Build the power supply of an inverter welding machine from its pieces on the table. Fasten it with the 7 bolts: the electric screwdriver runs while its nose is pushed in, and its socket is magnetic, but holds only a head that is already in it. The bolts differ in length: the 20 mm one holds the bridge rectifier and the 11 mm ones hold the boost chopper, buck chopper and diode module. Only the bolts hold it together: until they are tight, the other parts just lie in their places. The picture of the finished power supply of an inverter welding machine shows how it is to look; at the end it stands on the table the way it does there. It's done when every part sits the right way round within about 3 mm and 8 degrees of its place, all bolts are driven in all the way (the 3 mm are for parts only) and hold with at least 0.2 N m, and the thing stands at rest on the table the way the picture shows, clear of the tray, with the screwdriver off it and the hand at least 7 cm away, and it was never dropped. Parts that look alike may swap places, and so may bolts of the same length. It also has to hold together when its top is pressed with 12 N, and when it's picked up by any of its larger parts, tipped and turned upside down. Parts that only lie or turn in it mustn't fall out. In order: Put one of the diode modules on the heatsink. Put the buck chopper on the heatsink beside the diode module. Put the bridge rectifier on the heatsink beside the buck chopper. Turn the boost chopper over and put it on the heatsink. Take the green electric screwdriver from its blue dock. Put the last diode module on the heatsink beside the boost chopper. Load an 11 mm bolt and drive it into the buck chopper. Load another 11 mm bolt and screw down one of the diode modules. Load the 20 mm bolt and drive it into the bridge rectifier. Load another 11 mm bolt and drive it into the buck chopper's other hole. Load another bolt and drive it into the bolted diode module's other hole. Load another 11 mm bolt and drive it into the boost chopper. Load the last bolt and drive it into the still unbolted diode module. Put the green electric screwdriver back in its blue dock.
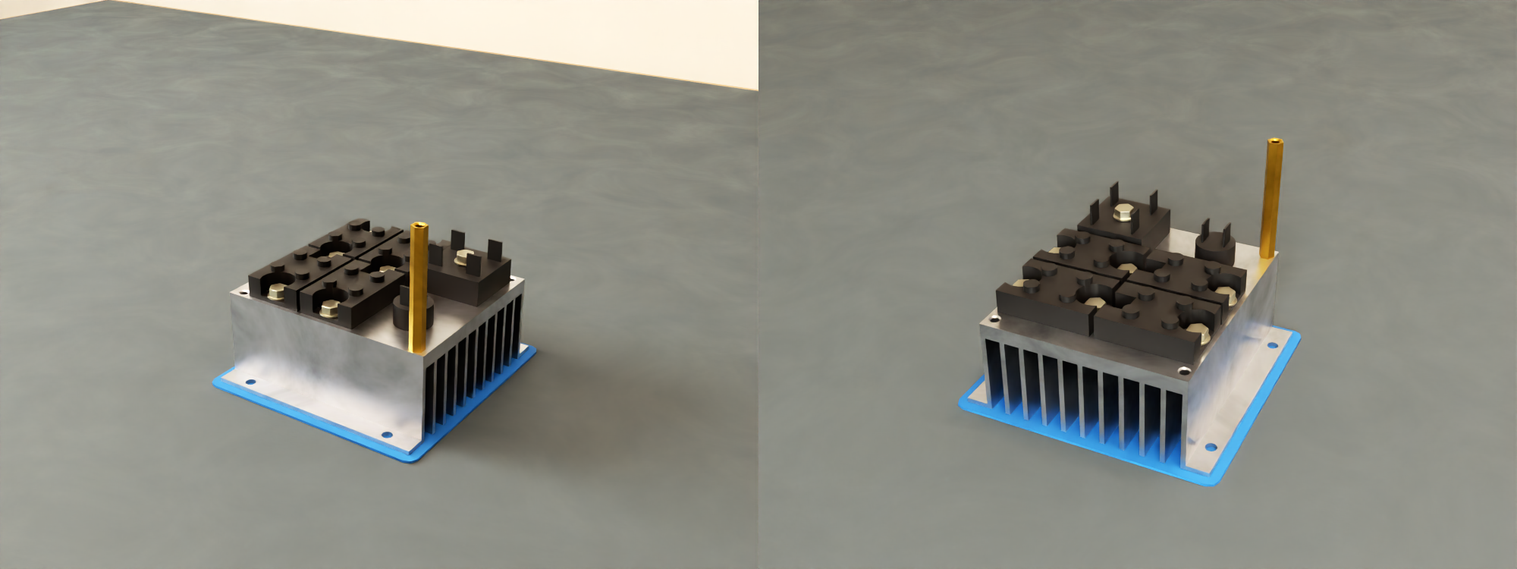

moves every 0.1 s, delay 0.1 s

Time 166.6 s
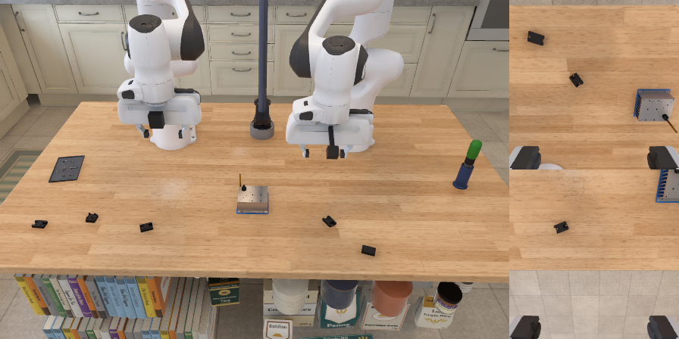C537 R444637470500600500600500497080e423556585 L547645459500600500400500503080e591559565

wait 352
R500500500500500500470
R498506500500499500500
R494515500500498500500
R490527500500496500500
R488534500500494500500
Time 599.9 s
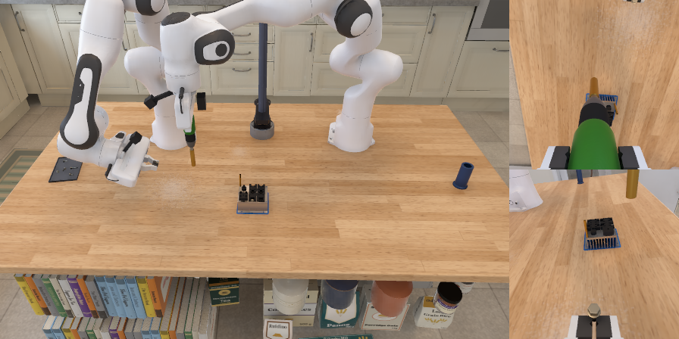C537 R431685502596528498495508400003e416567552 L457641490500600500495500600035e562577547

R546494478494499497500
R544496480495499498500e517501497
R540496484496500499500
R531498489
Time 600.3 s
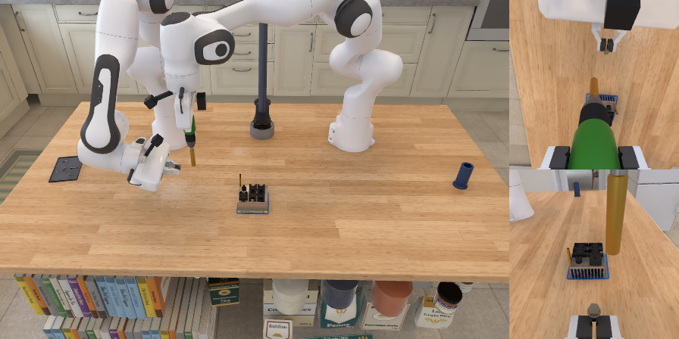C537 R449682493597524498498502400003e422567551 L457641490500600500495500600035e562577547

R521501493
R511502496 L500499500
hold
hold
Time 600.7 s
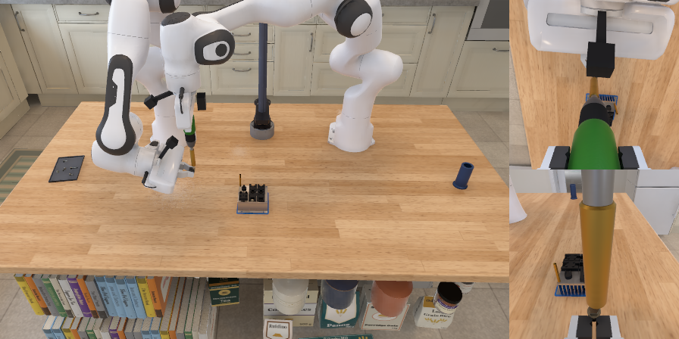C537 R457682490597524497497500400003e424567551 L457641490500600500495500600035e562577547

hold
hold
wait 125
L500499500500499500500
L500500500500495500500
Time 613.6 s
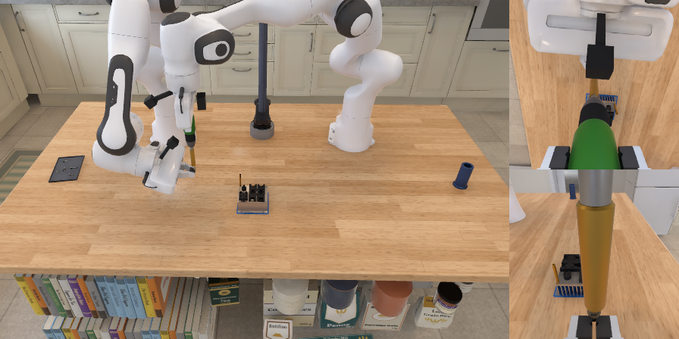C537 R457682490597524497497500400003e424567551 L457641490500600500494500600035e562577547

L501501500500490500500
L502503501500487500500
L502503500500486500500
L501504500500488500500
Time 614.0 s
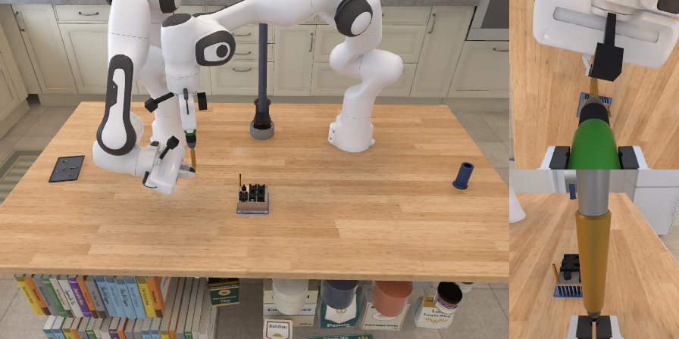C537 R457682490597524497497500400003e424567551 L457642490500600500477500597035e562577547

L500504500500491500500
L500503500500494500500
L500502499500494500500
L501501499500490500500
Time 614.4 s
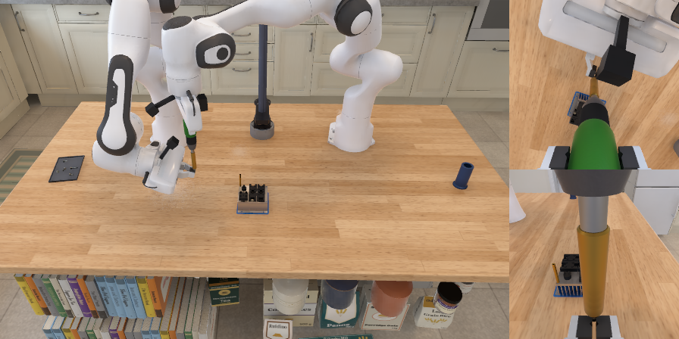C537 R457682490597524497497500400003e424567551 L457644490500600500465500594035e562577548

L501501500500487500500
L500500500500485500500
L500499500500486499500
L500499500500487499500
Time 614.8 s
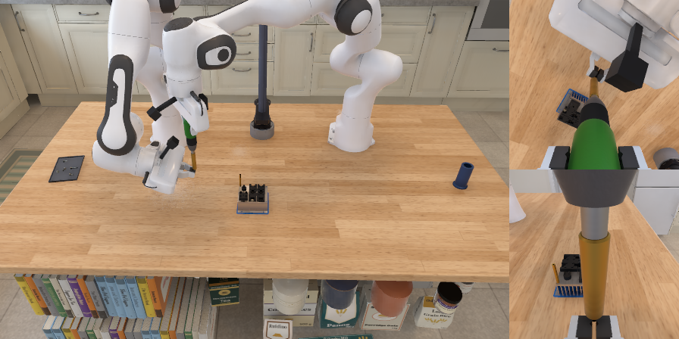C537 R457682490597524497497500400003e424567551 L457644490500600500447500585035e562577548

L500500500500489500500
L500500500500496500500
L500500501500503499500
L500500501500506499500
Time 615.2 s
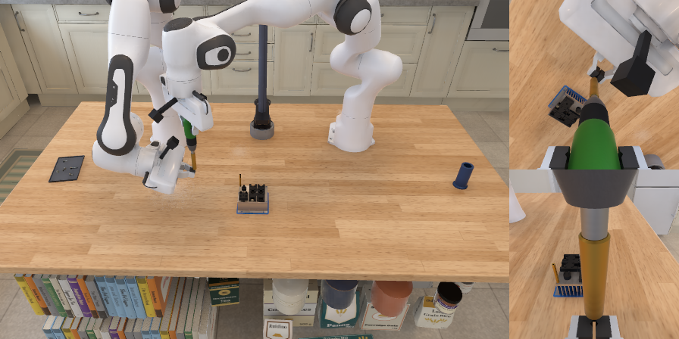C537 R457682490597524497497500400003e424567551 L457644490500600500441500581035e561577548

L500500500500506500500
L500500500500504500500
hold
hold
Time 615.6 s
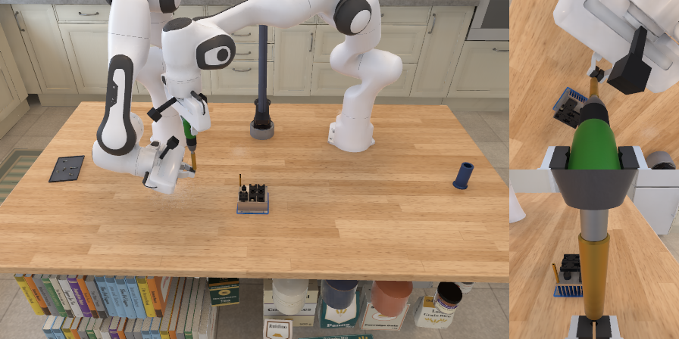C537 R457682490597524497497500400003e424567551 L457644490500600500446500584035e562577548

hold
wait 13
L500499500500499500500
hold
hold
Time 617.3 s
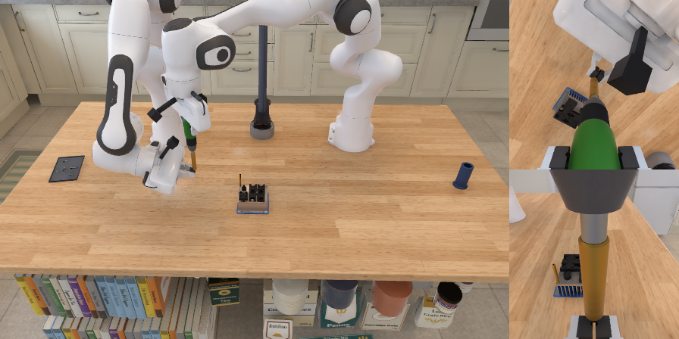C537 R457682490597524497497500400003e424567551 L457645490500600500445500583035e562577548

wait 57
R500500500500500500514
R500500500500500500511
hold
hold
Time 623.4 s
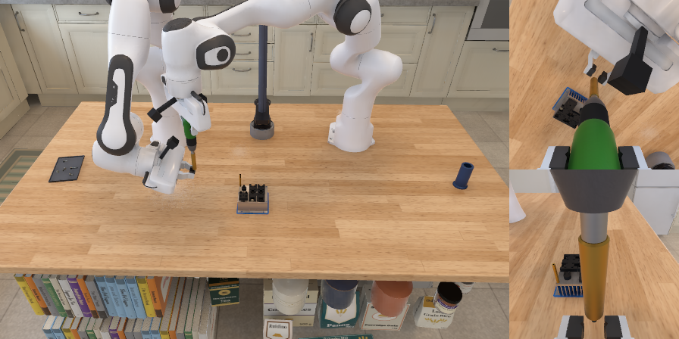C537 R457682490597524497497500400014e424567551 L457645490500600500445500583035e562577548

hold
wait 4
R498500501 L501497500
R494500501 L502494500
R486500502498500500500 L509494499
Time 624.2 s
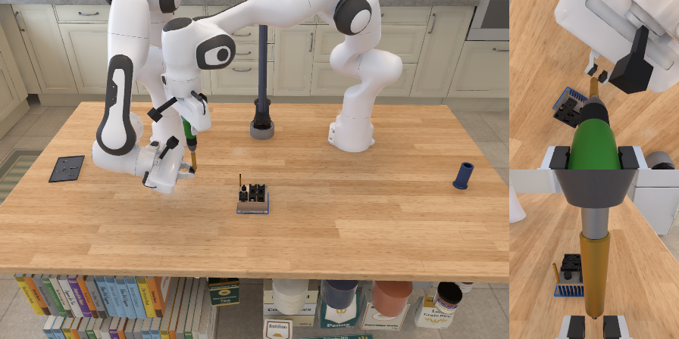C537 R457682491597524497497500400014e424567551 L458644490500600500445500583035e562577548

R480501502495499500497 L517499499
R476502504488497500507 L529508498
R475502507482495500500 L538516500
R475503510476494501500 L545520500
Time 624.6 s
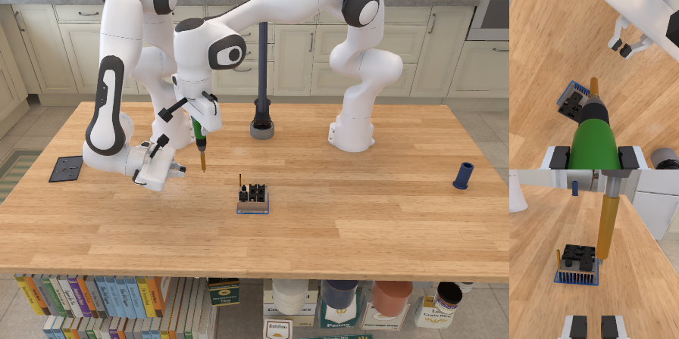C537 R447683493597523497501483401011e420567550 L469647490500600500445500584035e569570552

R476505511471493502500 L547522501
R476507512469492502500 L548522501
R476507512469491503500 L548523502
R475507512469491503500 L547522501
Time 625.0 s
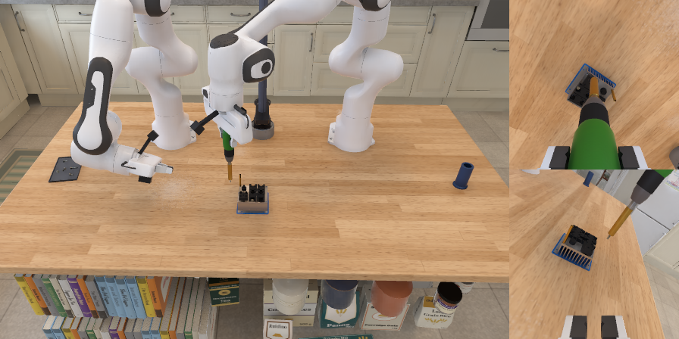C537 R436685498597526497513442420011e417568550 L489657490500600500445500583035e578564559

R474506512469491503500 L545521500
R473507513470491504500e494501499 L538520498
R474507513470491505500 L529521498
R474507513470490506500 L517519498
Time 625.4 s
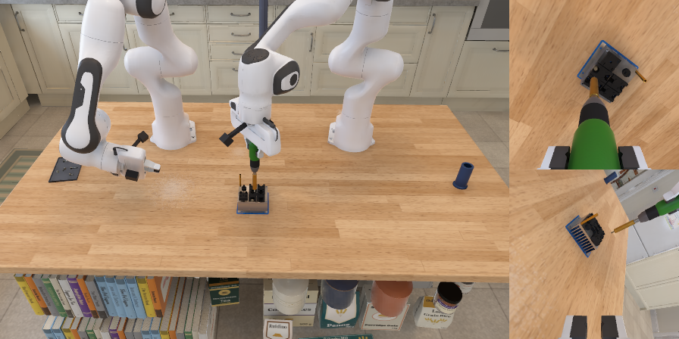C537 R425688503595530497526414456011e413568550 L505666489500600500445500583035e582561563

R472506512470489506500 L507514499
R472506512471489506500 L502508500
R472507513471488507500 L500503500
R471507514471487508500
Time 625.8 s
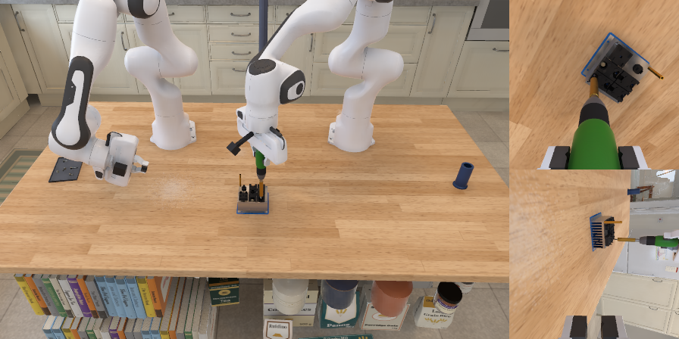C537 R415691508593537497537407497011e410568551 L507670489500600500445500583035e582562561

R470506513472487508500
R469506514473486509500 L500499500
R469506515473485510500
R468508516474484511500
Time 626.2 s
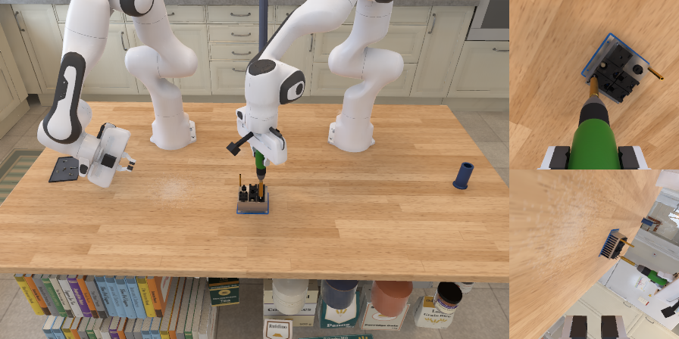C537 R400694515587549497544424548011e406566555 L507670489500600500445500583035e582562561

R467510517475484512500
R465510518477483513500
R464509519478482515500
R463509520479481516500
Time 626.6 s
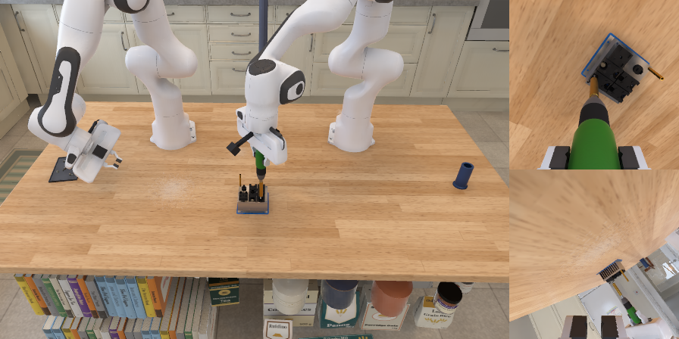C537 R386698523577564498539456581011e403565559 L507670489500600500445500583035e582562561

R462508521481481517500
R460509521483480519500e500494513
R459510521485480521500
R457510520488480523500
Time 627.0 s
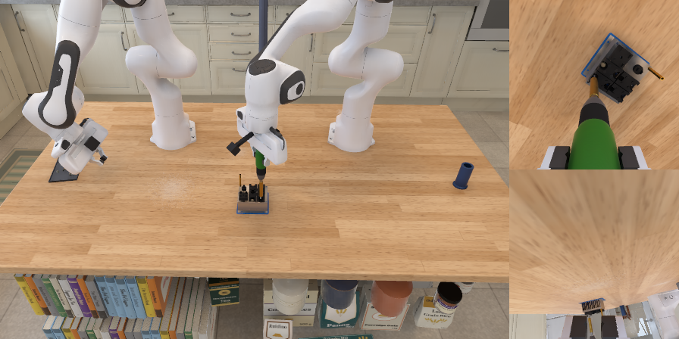C537 R369701532558582498519488597011e402563564 L507670489500600500445500583035e582562561

R455510519490481525500
R454511520493483526500
R453512521496485527500
R457513519498488526500
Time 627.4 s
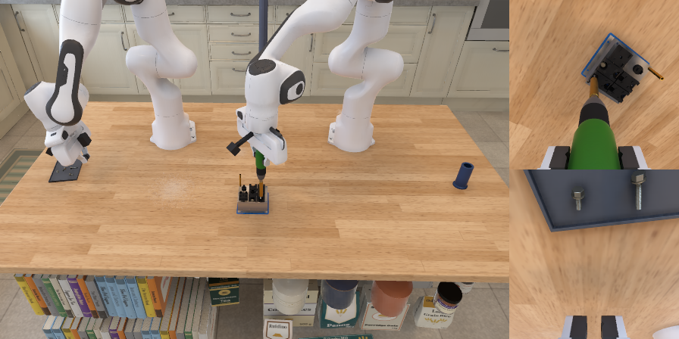C537 R349706541525597499494503600011e401562566 L507670489500600500445500583035e582562561

R464515516499492523500
R476515512500496517500
R487514507501499510500e493512479
R495510502501500505500
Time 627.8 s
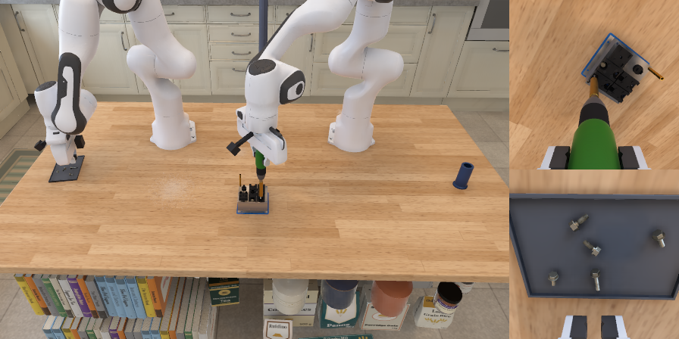C537 R339711546503600499485501599011e398566560 L507670489500600500445500583035e582562561

hold
hold
hold
hold
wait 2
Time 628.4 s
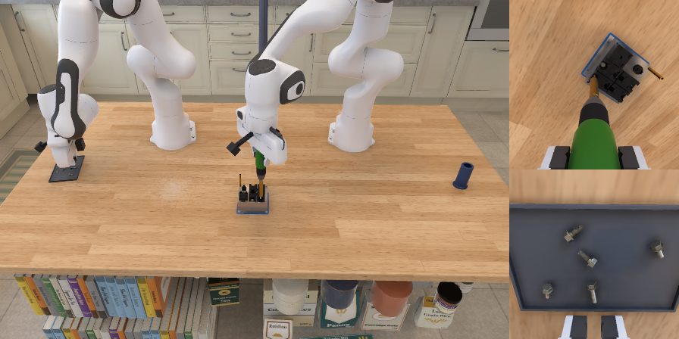C537 R338713546500600500485500599011e397568556 L507670489500600500445500583035e582562561

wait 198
R500501500
R500505500 L500500500
R500508500500501500500 L501502500
R500509500 L501503500
R500509499500501500500 L500504500
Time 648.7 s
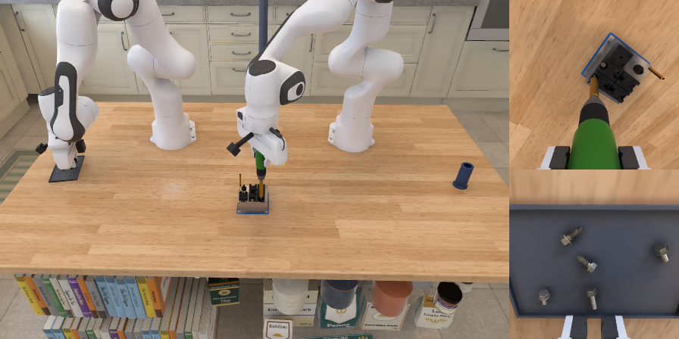C537 R338715546500600500486500599011e395570554 L507671489500600500445500583035e582562561

R500510500 L499504500
R500508499 L500504501
R500506500 L500503500
R500503500 L501502500
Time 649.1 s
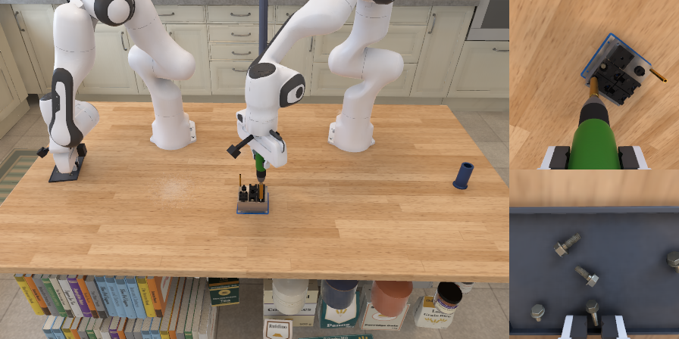C537 R338719546500600500487500599011e393572552 L507673489500600500445500583035e581562560

L500501500
hold
R500500500
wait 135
R500500500500500500490 L500500500
L500502500
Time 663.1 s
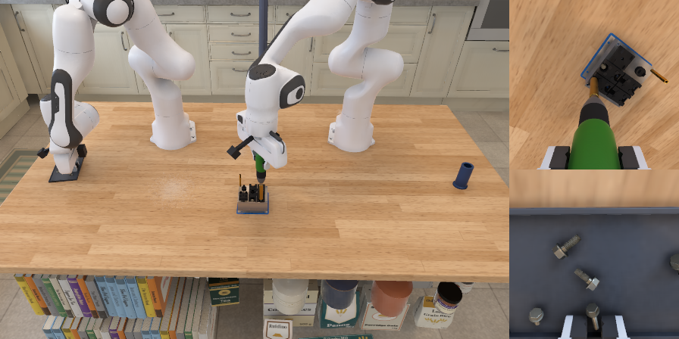C537 R338719546500600500487500599011e392573551 L507674489500600500445500583035e581562560

L500504499
L500505499
L500505499
L501506500
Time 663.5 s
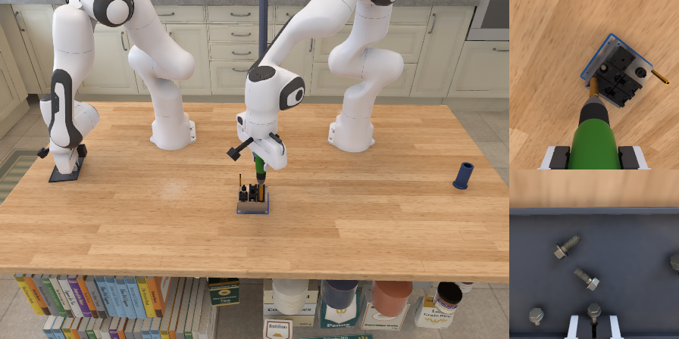C537 R338719546500600500487500599003e392573551 L507675489500600501445500583035e581563559

R500499500 L501505500
R500497499
R500494499
R500492500 L501504500
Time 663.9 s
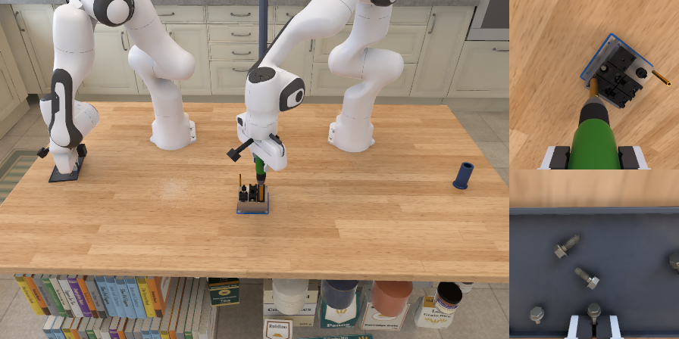C537 R338718546500600500487500599003e393572552 L507675489500600501445499583035e581563558

R500492500
R500493500 L501504500
R500495500 L501504500
R500497500
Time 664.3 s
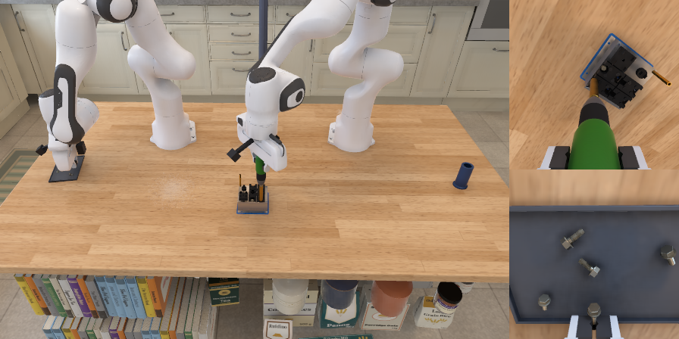C537 R338716546500600500487500599003e395570554 L507675489500600501445499583035e581563558

R500499500 L501505501
hold
hold
hold
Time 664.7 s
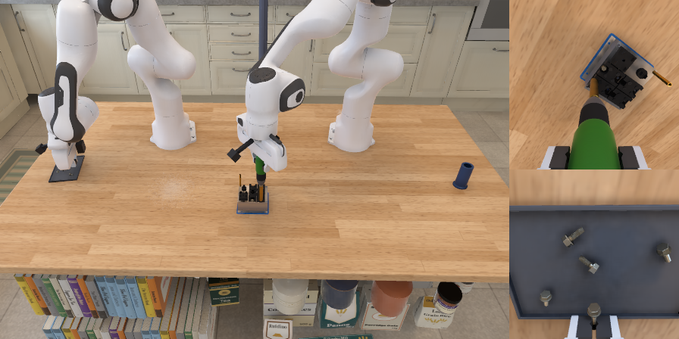C537 R338715546500600500487500599003e396569555 L507676489500600500445500583035e581563558

hold
hold
L501505500
hold
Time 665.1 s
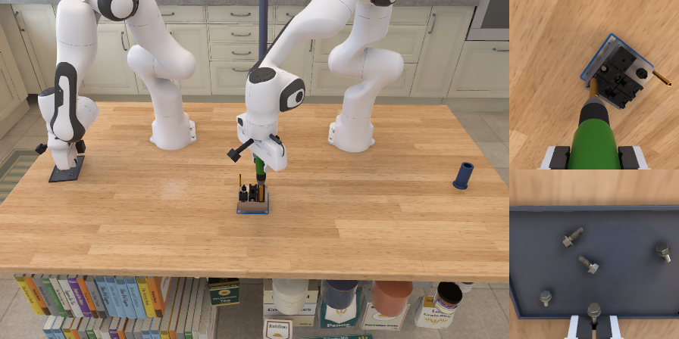C537 R338715546500600500487500599003e396569555 L507676489500600500445500583035e581563558

hold
hold
hold
hold
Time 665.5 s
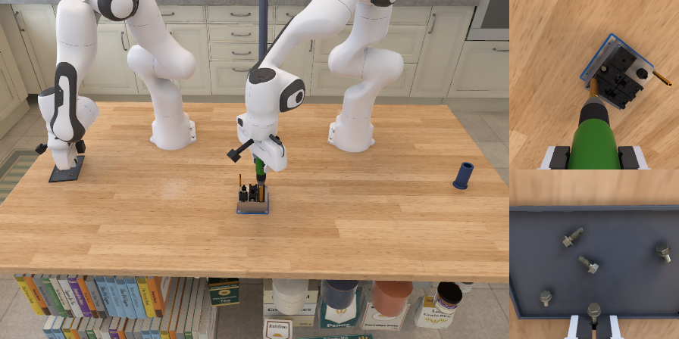C537 R338715546500600500487500599003e396569555 L507676489500600500445500583035e581563558

L501505501
hold
hold
hold
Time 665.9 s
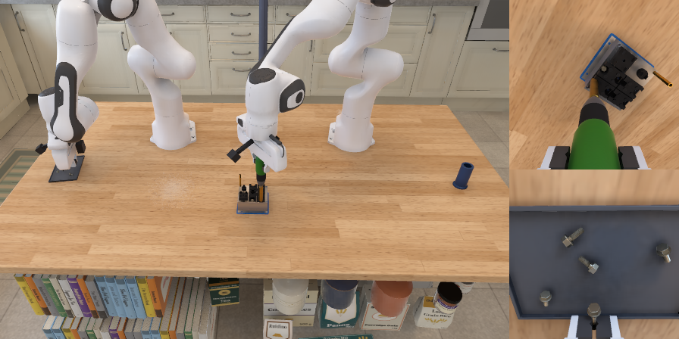C537 R338715546500600500487500599003e396569555 L507676489500600500445500583035e581563558

hold
hold
hold
hold
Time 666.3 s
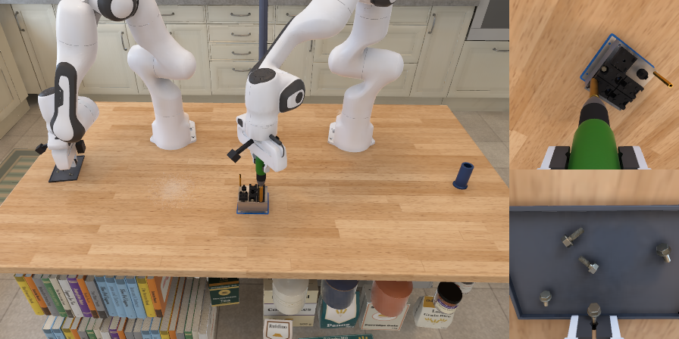C537 R338715546500600500487500599003e396569555 L507676489500600500444500583035e581563558

hold
hold
hold
hold
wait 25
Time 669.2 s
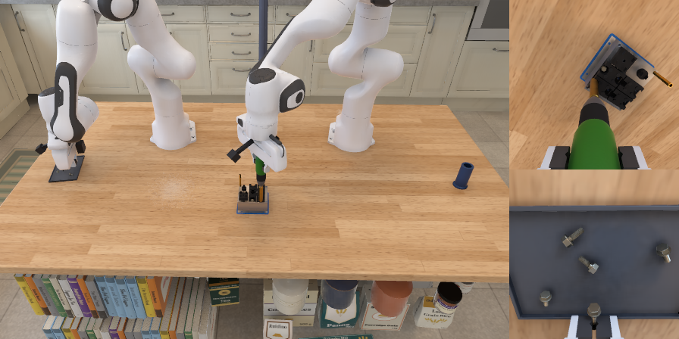C537 R338715546500600500487500599003e396569555 L507676489500600500445500583035e581563558

hold
hold
hold
hold
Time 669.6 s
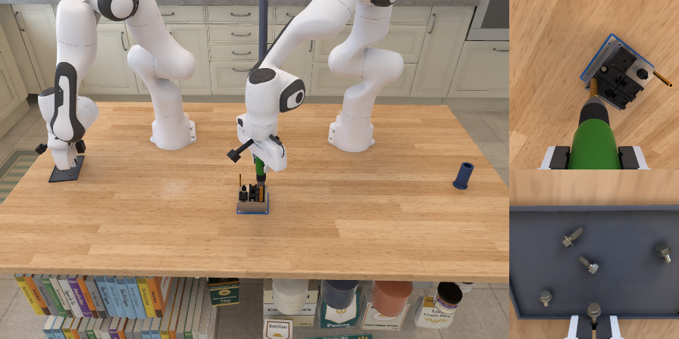C537 R338715546500600500487500599003e396569555 L507676489500600500445500583035e581563558

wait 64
R503498498500501498500 L501503500
R511492495500502493500 L501499500
R521485490500503487500 L500493500500501500500
R532478485500506480500 L497486500
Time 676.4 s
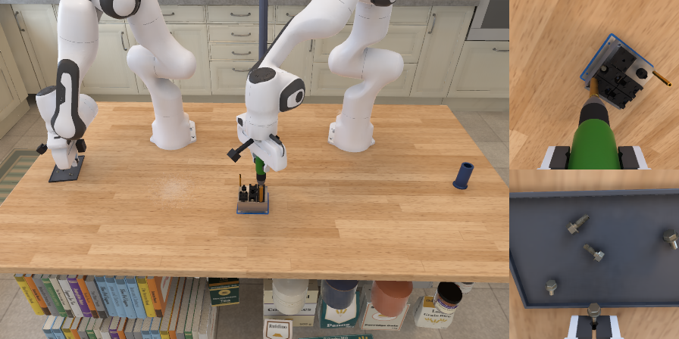C537 R341713544507600500489501599003e397568556 L507675489500600500445500584035e581563558

R539475482501509476500 L491478500500503500500
R542472480503512474500 L481472500500506500500
R543473480506514473500 L471472501500509500500
R543475480508516474500 L462471501500511500500
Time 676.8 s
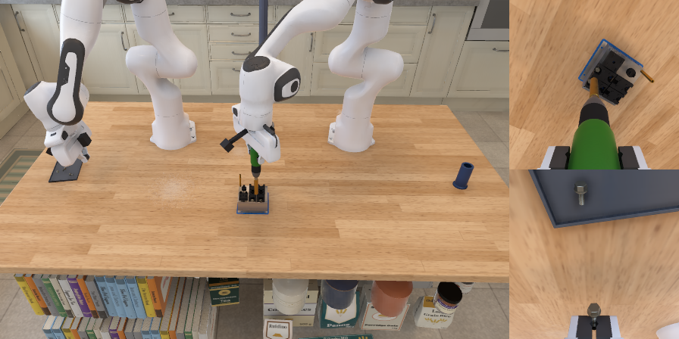C537 R360701535543590499507497600003e403561569 L500665489500600500452500588035e581562560

R544477480510518475500 L458471500500512500500
R544479480513519476500 L457472500500512500500
R543480479516519477500 L458472499500512500500
R541482480518519479500 L458472500500513500500
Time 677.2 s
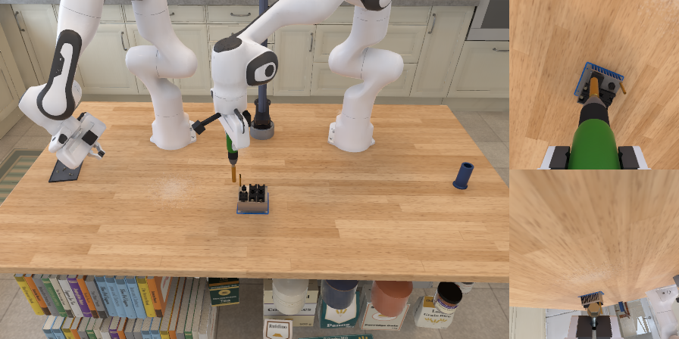C537 R376693528567574499527477593003e403561570 L484655489500600500467500594035e577565557

R539484480520518481500 L457472501500513500500
R538487482522517482500 L457473503500512500500
R537489483524517483500 L461477502500511501500
R536489485525516485500e507504486 L467484501499510501500
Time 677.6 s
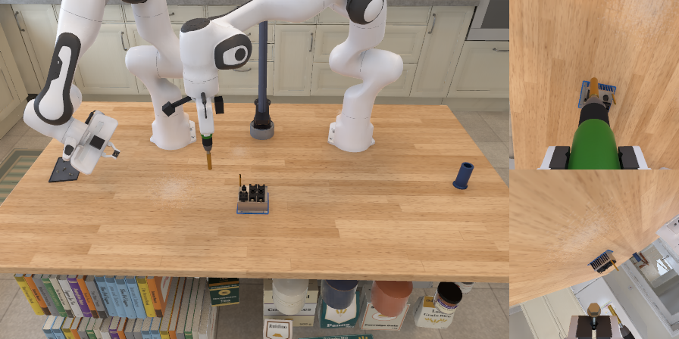C537 R394686519585552498540437567003e405562564 L464642490501600501487499599035e567572550

R536490485526515487500 L475492500499507500500
R534492483527514488500 L485499501500504500500
R532493482528512489500 L493502500
R533494483529511490500
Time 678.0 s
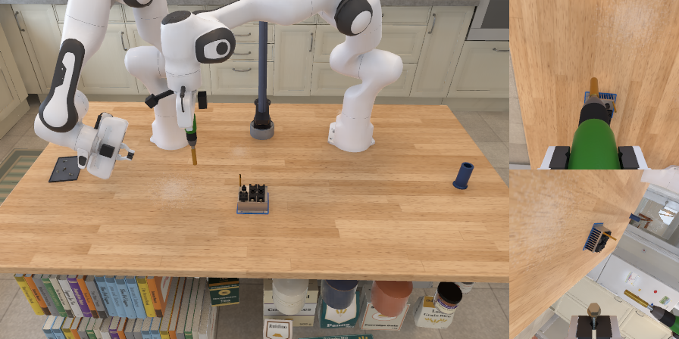C537 R408683512593537498536411528003e408564559 L457641491501600500494500600035e562577548

R533494484530511491500
R531495485530511492500
R529495486530510493500
R528496487531509493500 L500499500
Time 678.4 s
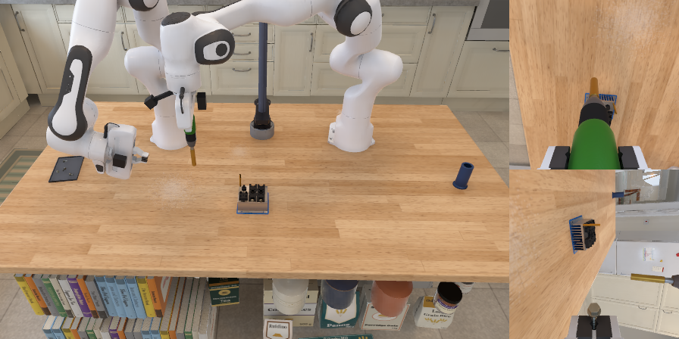C537 R421680506596526497525405480003e411565556 L457641490500600500494500600035e562577547

R528497487531508494500
R527498487531508495500
R527499487531507496500
R526500487531507496500
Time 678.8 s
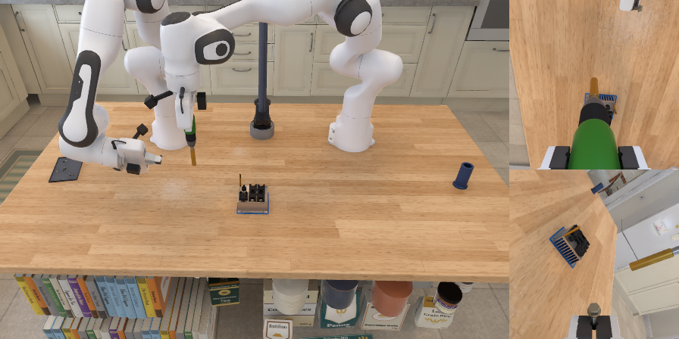C537 R431679501598520497515421441003e414566554 L457641490500600500494500600035e562577548

R526501486531506496500
R525502486532506497500
R525503487532506498500
R525503488531506498500
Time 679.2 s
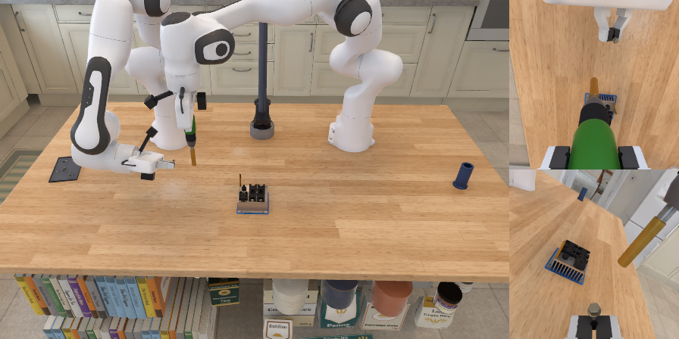C537 R442680495599516497505457410003e417568550 L457641490500600500494500600035e562577547

R526504490528505498500e513505493
R525505493523504499500
R523504496517503500500
R519504497509502500500
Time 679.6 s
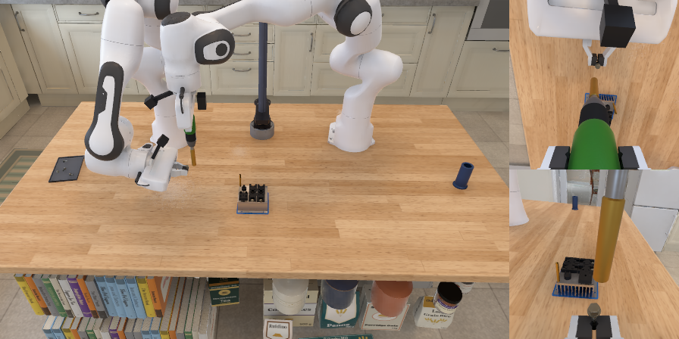C537 R454682491599515497497497400003e423570547 L457641490500600500494500600035e562577547

R514503499503501500500
R506501500501500500500
hold
hold
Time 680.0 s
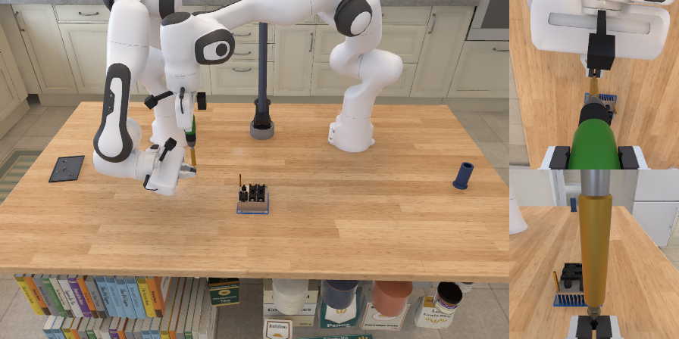C537 R458682491599515497497500400003e424570547 L457641490500600500494500600035e562577548

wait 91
L500500500500502500500
L501500500500505500500
L501501501500508500500
L501502501500510500500
